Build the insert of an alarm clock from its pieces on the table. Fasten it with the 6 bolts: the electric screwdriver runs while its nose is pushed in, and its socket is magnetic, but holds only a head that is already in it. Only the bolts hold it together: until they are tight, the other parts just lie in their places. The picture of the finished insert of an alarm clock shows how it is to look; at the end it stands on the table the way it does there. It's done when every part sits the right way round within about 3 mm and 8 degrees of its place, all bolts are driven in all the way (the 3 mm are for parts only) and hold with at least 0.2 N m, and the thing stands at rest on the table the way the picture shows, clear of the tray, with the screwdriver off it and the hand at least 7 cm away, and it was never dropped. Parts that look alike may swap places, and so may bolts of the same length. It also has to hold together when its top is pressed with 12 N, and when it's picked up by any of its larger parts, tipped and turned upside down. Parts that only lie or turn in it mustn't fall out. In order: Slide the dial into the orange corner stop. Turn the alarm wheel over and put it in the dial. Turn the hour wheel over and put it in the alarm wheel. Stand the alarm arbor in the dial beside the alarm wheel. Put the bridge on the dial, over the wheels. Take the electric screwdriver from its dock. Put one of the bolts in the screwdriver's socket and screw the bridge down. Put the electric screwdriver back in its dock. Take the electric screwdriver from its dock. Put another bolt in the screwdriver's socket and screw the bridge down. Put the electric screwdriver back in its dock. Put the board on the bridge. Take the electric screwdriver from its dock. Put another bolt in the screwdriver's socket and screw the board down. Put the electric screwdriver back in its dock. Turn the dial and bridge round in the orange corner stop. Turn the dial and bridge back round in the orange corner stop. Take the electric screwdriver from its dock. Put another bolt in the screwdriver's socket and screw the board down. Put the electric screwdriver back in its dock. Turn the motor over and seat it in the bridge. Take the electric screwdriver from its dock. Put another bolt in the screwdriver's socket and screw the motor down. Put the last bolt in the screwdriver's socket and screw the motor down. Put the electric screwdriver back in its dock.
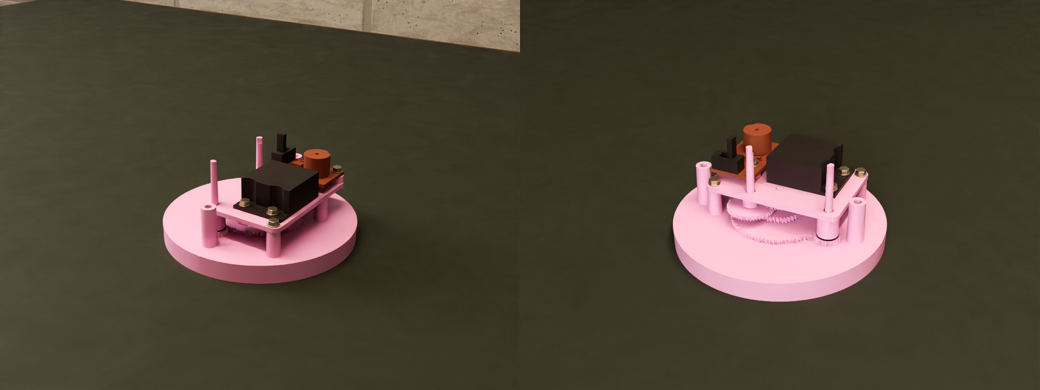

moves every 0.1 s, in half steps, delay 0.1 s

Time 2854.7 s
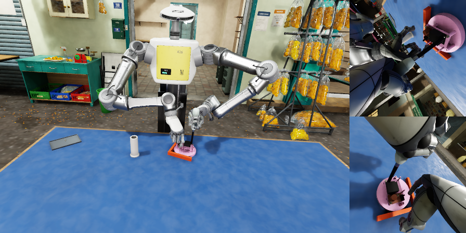C526 R507641473494599513546514412043t512510631i517592632m507547580r489543571e411597506 L531610460507512401599488506000t519448633i517434634m507459578r490463573e623548506

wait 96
L497502500
hold
L498504503
L498506503
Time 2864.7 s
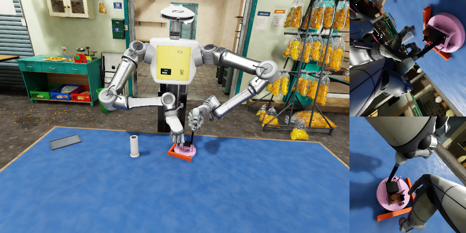C526 R507641473494599513546514412043t512510631i517592632m507547580r489543571e411597506 L531610460507512401599488506000t519448633i517434634m507459578r490463573e623548506

L498508503
L498508503e491504491
hold
L499504502
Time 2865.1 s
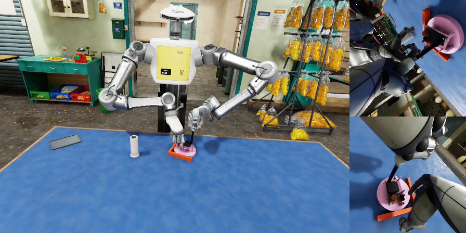C526 R507641473494599513546514412043t512510631i517592632m507547580r489543571e411597506 L531611460507513401599488506000t519448633i517434634m507459578r490463573e623549506

hold
hold
hold
hold
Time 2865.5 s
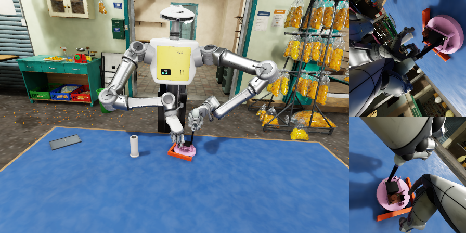C526 R507641473494599513546514412043t512510631i517592632m507547580r489543571e411597506 L531611460507513401599488506000t519448633i517434634m507459578r490463573e623548505

hold
hold
hold
L500504503
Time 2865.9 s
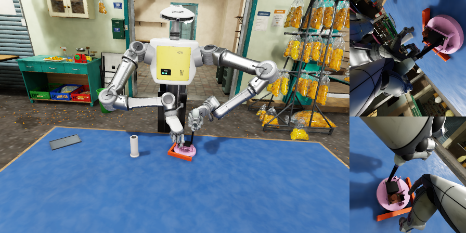C526 R507641473494599513546514412043t512510631i517592632m507547580r489543571e411597506 L531611460507513401599488506000t519448633i517434634m507459578r490463573e623548505

hold
hold
hold
L499504502
